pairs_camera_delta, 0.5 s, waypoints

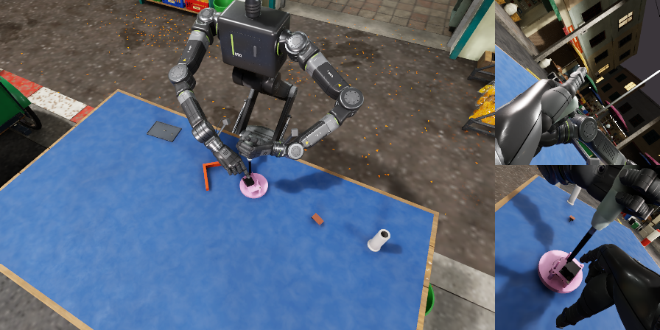R -38 22 1208, 25 60 76, 70 42 -57, 69, tips 16 -10 124, 15 104 124, 6 43 74, -10 40 66, -21 39 60. L -34 -114 1067, -81 -57 15, 54 -59 60, 0, tips 67 -95 78, 21 -47 87, 5 -43 83, -11 -36 75, -29 -42 72. Base. Camera 1065, -1 -59 -81

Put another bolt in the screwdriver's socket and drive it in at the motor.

R: position x=-2 y=+3 z=+6 grip=+1 thumb thumb_x=+0 thumb_y=+0 thumb_z=+0 index index_x=+0 index_y=+0 index_z=+0 middle middle_x=+0 middle_y=+0 middle_z=+0 ring ring_x=+0 ring_y=+0 ring_z=-1 little little_x=-1 little_y=+0 little_z=+0 | L: position x=-1 y=+6 z=+10 rotation rx=+0.0 ry=+0.0 rz=+0.1 thumb thumb_x=-3 thumb_y=-1 thumb_z=+1 index index_x=+0 index_y=+1 index_z=-5 middle middle_x=+0 middle_y=+0 middle_z=-6 ring ring_x=+0 ring_y=-1 ring_z=-6 little little_x=+0 little_y=+0 little_z=-2 | base forward=+0 left=+0 turn_left=+0.0
